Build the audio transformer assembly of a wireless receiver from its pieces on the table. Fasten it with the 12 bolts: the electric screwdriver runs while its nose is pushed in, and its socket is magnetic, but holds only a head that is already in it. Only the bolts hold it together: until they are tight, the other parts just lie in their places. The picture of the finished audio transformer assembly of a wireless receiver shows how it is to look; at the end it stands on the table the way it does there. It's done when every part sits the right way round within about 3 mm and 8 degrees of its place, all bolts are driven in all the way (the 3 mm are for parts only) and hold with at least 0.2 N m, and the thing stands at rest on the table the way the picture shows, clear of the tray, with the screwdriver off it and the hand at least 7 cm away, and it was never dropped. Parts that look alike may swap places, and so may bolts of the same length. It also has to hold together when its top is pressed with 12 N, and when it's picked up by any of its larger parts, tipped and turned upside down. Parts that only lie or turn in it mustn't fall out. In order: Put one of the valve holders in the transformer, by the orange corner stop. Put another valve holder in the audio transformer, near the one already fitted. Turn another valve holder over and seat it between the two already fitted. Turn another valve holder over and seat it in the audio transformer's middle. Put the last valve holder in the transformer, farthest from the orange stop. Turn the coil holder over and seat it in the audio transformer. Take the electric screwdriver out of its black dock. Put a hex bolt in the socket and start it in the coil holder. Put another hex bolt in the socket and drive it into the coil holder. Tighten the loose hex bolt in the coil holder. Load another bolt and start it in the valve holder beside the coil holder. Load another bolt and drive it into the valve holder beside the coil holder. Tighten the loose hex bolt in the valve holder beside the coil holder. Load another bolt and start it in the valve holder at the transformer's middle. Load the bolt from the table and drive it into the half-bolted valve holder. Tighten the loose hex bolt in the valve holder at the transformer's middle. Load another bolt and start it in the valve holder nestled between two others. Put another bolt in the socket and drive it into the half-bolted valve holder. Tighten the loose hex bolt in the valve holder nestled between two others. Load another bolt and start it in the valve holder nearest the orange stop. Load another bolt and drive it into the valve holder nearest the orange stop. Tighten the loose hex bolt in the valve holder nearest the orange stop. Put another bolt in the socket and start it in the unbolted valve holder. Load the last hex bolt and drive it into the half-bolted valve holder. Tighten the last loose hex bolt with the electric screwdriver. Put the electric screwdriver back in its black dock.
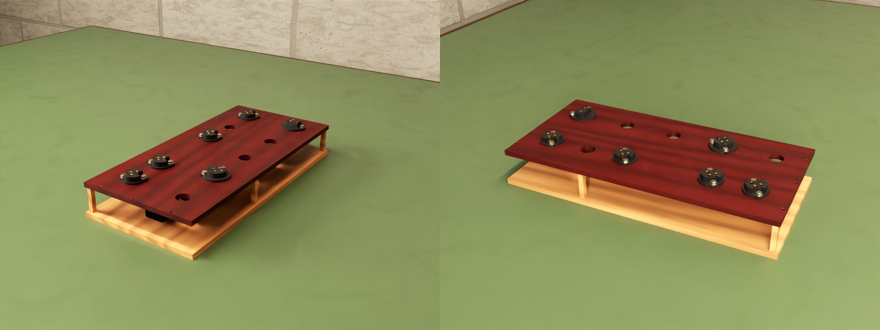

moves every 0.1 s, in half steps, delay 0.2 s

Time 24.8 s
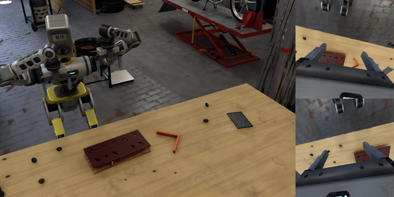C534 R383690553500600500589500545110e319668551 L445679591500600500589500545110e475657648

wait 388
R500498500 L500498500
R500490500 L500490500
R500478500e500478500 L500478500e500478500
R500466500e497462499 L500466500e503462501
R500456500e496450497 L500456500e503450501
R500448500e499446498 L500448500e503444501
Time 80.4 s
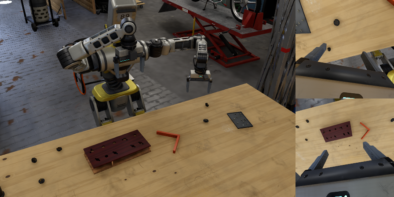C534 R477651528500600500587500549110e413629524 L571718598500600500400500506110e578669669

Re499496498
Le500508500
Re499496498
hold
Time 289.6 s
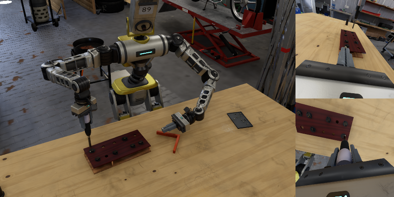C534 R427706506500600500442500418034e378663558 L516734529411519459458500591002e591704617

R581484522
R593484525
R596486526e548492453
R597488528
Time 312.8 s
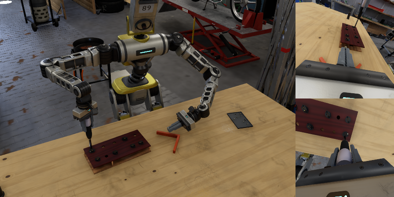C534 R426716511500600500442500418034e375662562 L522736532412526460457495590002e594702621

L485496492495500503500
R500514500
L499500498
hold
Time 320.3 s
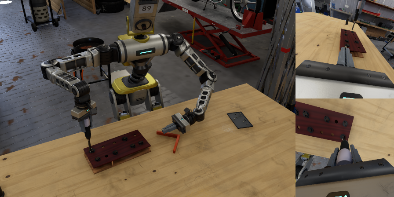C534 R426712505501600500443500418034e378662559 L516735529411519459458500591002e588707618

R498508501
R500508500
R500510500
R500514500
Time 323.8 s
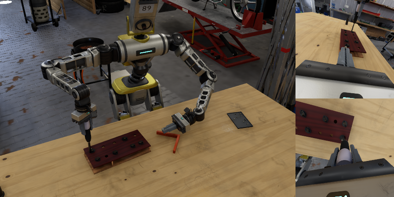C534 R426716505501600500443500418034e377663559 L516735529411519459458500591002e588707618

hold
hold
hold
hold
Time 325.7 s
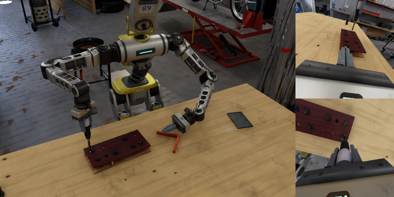C534 R426712506501600500447500415034e377662559 L516735529411519459458500591002e588707617

R502486499500508500500
R500492500500506500500
hold
hold
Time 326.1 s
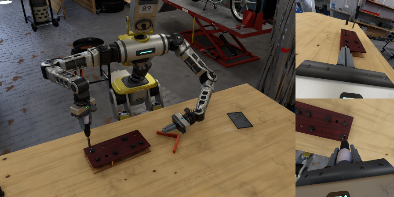C534 R426707505501600500444500417034e378662559 L516735529411519459458500591002e588707618

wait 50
R503498501
R511496504
R521494507
R539492512
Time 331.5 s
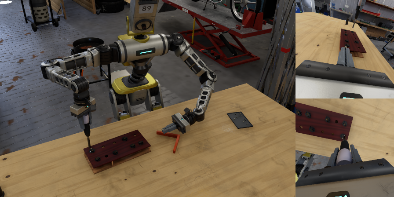C534 R426707505501600500443500418034e378662559 L516735529411519459458500591002e588707618

R557490516
R576486522e529492465
R592482528
R601482528
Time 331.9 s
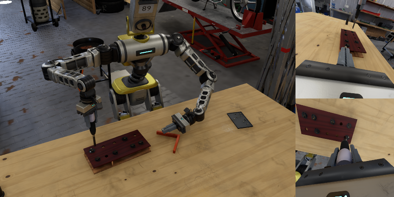C534 R434706508501600500443500418034e380662555 L516735529411519459458500591002e588707618

R603484527
R604480528e566490449
R600476530 Le504504500
R599478528e576488455
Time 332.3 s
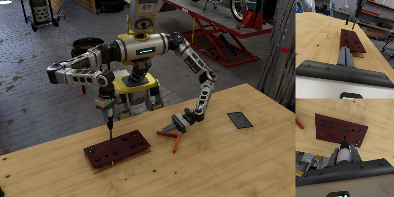C534 R455702513500600500443500418034e391661545 L516735529411519459458500591002e588706618

R598484527 Le507508501
R600482526e585480464
R599488528
R600482530
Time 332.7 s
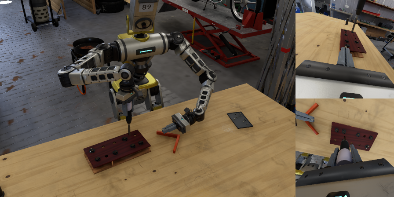C534 R477698520501600500443500418034e408659535 L516735529411519459458500591002e588706617

R598484534
R594484527
R586488520
R568492515
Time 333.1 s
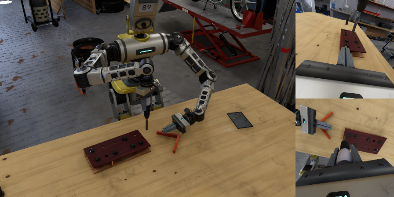C534 R496696525500600500443500418034e428656529 L516735529411519459458500591002e588706617

R549494513
R529498508
R513502504
hold
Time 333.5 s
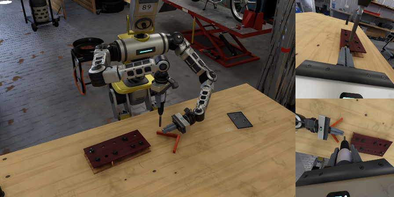C534 R513694530500600500443500418034e443654529 L516735529411519459458500591002e588706617

hold
R500498500
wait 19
L498496501
L497492504
L496488506
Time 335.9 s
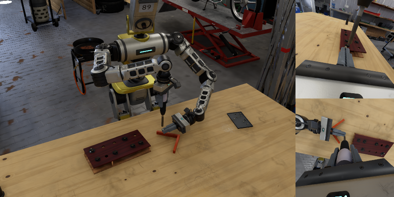C534 R516694531501600500443500418034e445654529 L516735529411519459458500591002e588706617

L496486509
L496486506
L497486504
L498486501
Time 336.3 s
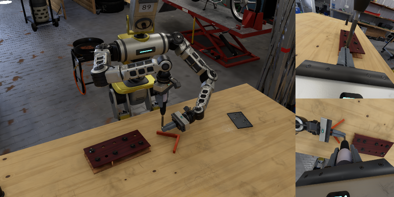C534 R516694531501600500443500418034e445654529 L516733530411519459458500591002e589705618

L500484500
L500484500
L499484498
L497488499
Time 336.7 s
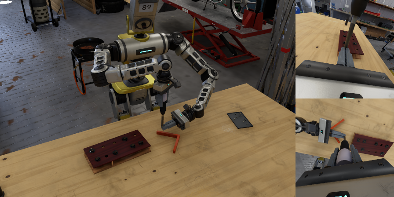C534 R516693531501600500443500418034e445654529 L515730530411520459458500591002e590703619

L498494501
L498500501
L500504500
L500504500
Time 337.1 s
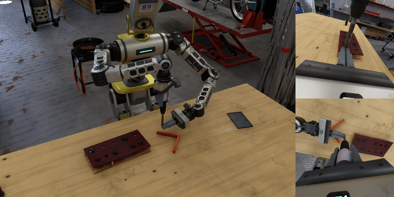C534 R516693531501600500443500418034e445654529 L515729530411520459458500591002e591703618

L501502502
hold
hold
hold
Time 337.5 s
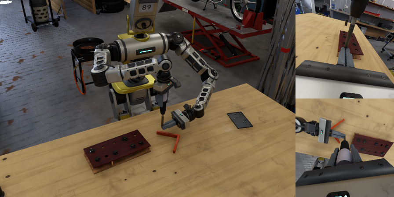C534 R516694531501600500443500418034e445654529 L515730531411520459458500591002e590704619

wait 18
L500500500500500500515
hold
hold
hold
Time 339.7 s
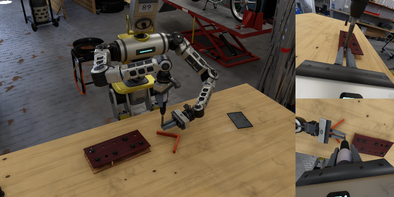C534 R516694531501600500443500418034e445654529 L515730530411520459458500591017e590704619

hold
L505502502
L514500506
L526498512
R496498497 L540498518504498500500
R485498492 L558500527512498496500
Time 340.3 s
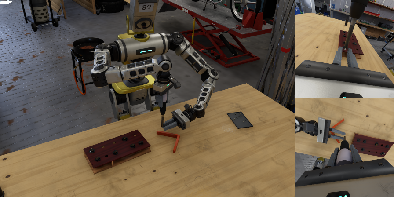C534 R516694531501600500443500418034e445654529 L517730531411520459458500591017e591704619

R471500488 L573504533521496494492
R455502478 L583510537531494491500
R440504470 L591514539538490487500
R425506462 L598516543542488486500
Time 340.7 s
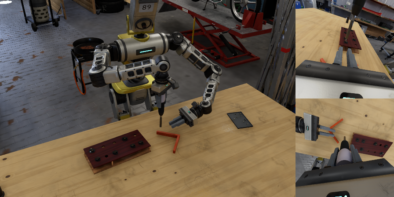C534 R512694529501600500443500418034e441655529 L529730536412525459456493590007e597699626

R416506457 L598518545544486485500e537436533
R413510456 L598520543546482484500
R412512455 L596520539545480482500
R410512454 L598520538543478483500
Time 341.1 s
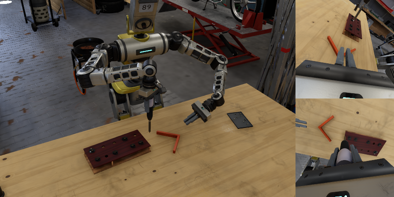C534 R497696521501600500443500418034e427656530 L550734546420546463447471579007e606687634

R409508452 L598518538542476481500
R409506456 L598520538539474480500
R411506457 L598518536539472480500
R415510455 L598514540538472481500
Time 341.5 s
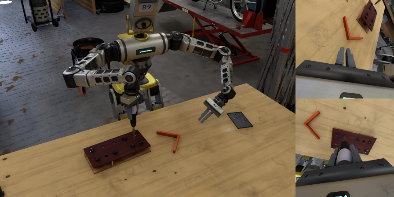C534 R477699511501600500443500418034e410659534 L571738554433567469430457557007e610677640

R416512453 L600510544534470478500
R412512455 L599510546533468477500
R415512460 L601510545533466477500
R427514465 L602510547530466476500e503478510
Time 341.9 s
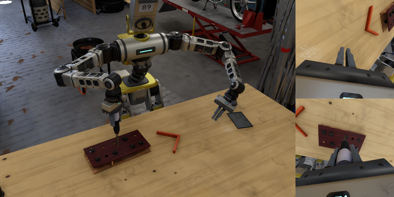C534 R458701501501600500443500418034e399660540 L592741563450584477414456527007e612671644

R441518471 L604508546528464475500
R459524480 L603508545525464474500
R474526488 L602510543522464473500
R488524495 L596512539518464473500
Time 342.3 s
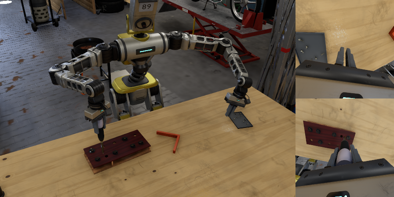C534 R442705493501600500443500418034e392661544 L615743574471595487405470494007e613667646

R495520498 L584518534515468477500
R499512498 L568528524512476480500
R500506500 L548536516508482485500
R500502500 L526538512504490491500
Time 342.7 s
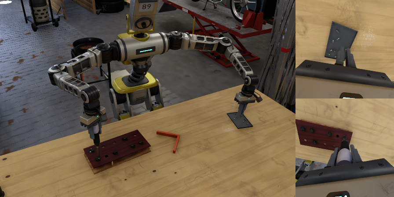C534 R439710491501600500443500418034e391662545 L633745581490599495406489468007e613666646

R500500500 L511532508502496495500
L503526501501498497500
L499516498
hold
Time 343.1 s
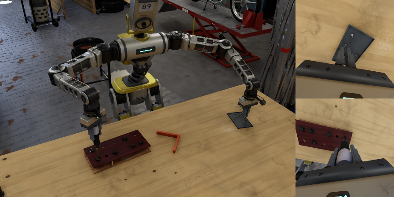C534 R438712491501600500443500418034e391662545 L642753585499600500410500457007e612669643

hold
hold
hold
hold
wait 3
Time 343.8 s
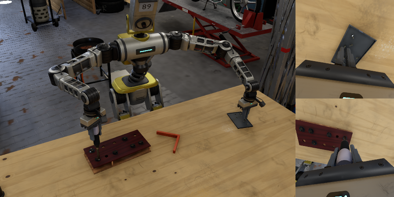C534 R439712491501600500443500418034e391662545 L642755585500600500410500457007e612670642

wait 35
L501504502500502500500
L502506504500504500500
R501500502 L501508502500504500500
L500508500
R501500502 L497510499
R502498504 L498512501
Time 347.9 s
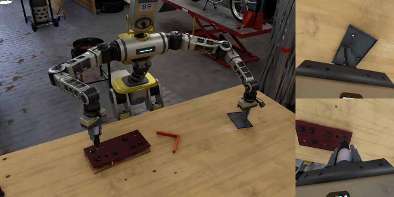C534 R439712491501600500443500418034e391662545 L643756585500600500409500459007e612670642

R502500504 L499510503
L499508503
R500502500
R500506500 L500502500
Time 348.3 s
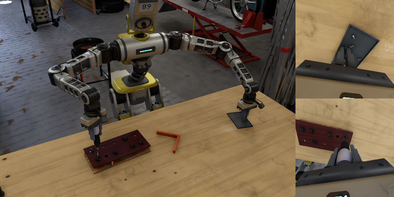C534 R439712492501600500443500418034e390663545 L642759586500600500409500459007e612671642

R500508500
R500508500
R500506500
R500508500
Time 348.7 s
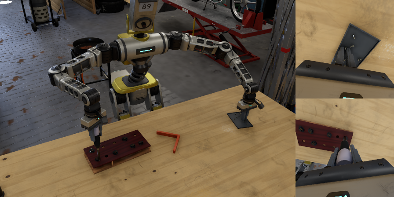C534 R439714492501600500443500418034e390663546 L642759586500600500409500459008e612672642

R500510500
R500498500 L500500500
hold
hold
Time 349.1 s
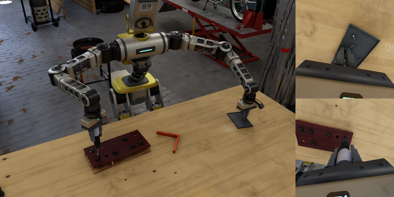C534 R439714492501600500443500418034e390663546 L642759586500600500409500459007e612672642

hold
hold
hold
hold
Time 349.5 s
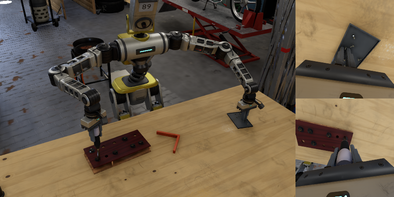C534 R439714492501600500443500418034e390663546 L642759586500600500409500459007e612672642

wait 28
L500500500500500500493
hold
hold
hold
R501500502
R501504502 L500494500
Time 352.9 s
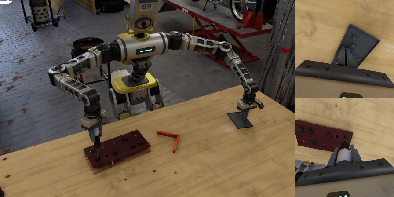C534 R439714492501600500443500418034e390663546 L642759586500600500409500459002e612672642

R500508500 L498486501
R500512500502500499500 L495472498498502501500
R500512500 L488464495497504504500
L474458488497510508500
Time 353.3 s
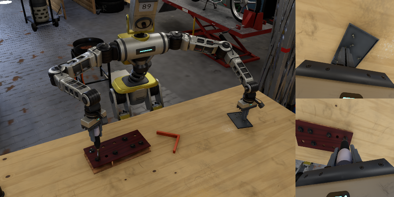C534 R439714492501600499443500418034e390663546 L642757586500600500409500459002e612671642

R500510500 L454460480494516514500
R498510501 L430470468489524519500
L410482460487530522500
L400488456483534524500
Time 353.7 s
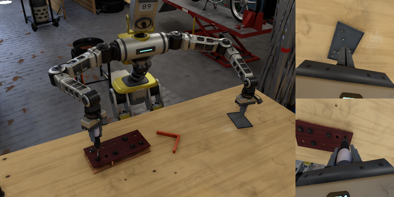C534 R439715492501600500443500418034e391663545 L634748582492600496406491468002e612668646

R500510500 L398488453479534526500
L397490451478534527500
L395494452475534526500
L395494452472532525500e497512486
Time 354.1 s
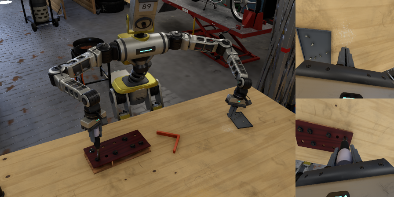C534 R439715492501600500443500418034e390663546 L613745573472595487404472495002e612669646

L396492454471532523500
R500504500502498499500 L396488454471532522500
R501500502502496499500 L397488451468530521500
R501496502500492500500 L398486448465528520500
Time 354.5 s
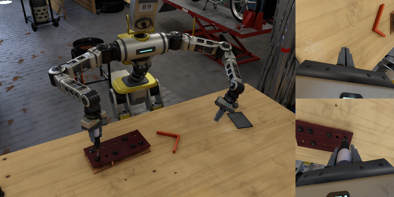C534 R439715492501600500443500418034e390664546 L590744562452585478413457526002e612672642

R502492504500490500500 L399486450465526520500
R501486502 L402488453462524519500
R500480500502498499500 L402490457461524520500
R502476499 L403490459460522518500
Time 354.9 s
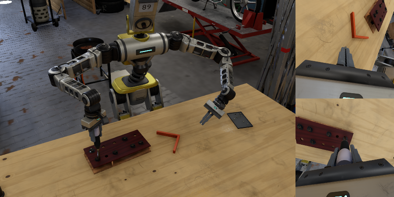C534 R439714492500600499447500415034e390664546 L568741551435570470428456554002e609678637

R501476497 L401488458459520516500e473542469
R500476500498504501500 L398486457459518516500
R499478503498508501500 L397488455459516516500
R499484503500508500500 L400488456458514514500
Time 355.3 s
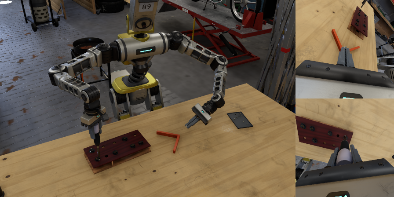C534 R439709492501600500447501415034e391662545 L546739542421550464444468577002e604688630

R500488500500508500500 L405486458458512514500
R500494500500504500500 L419486464462508514500
L435490472470506511500
L455492482479504506500
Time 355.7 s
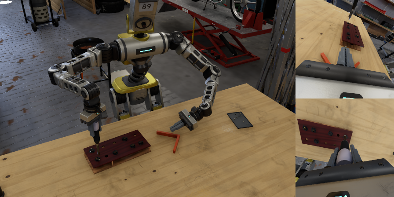C534 R439706492500600500442500418034e391661545 L525736532413529460456488589002e594700622

L473494491488502504500
L489498496494500501500
L497500499
hold
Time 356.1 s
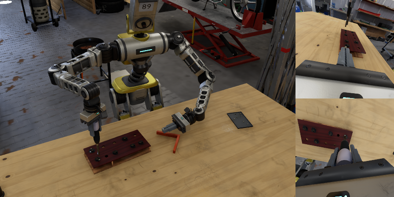C534 R439706492501600500443500418034e391661545 L516734529411519459458499591002e586707619

hold
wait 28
R506496504
R515494508
R530490514
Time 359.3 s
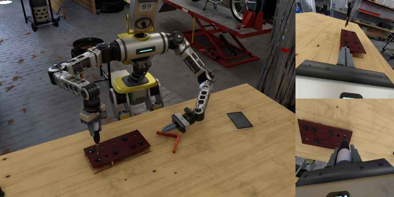C534 R439706492501600500443500418034e391661545 L516734529411519459458499591002e586707619

R543488519
R559486529
R573484539
R582484544
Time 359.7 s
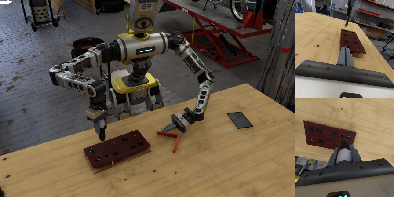C534 R446705495500600500443500418034e393661544 L516734529411519459458499591002e586707619

R587484544
R589484543
R589484543e555490472
R590482545 Le502498499
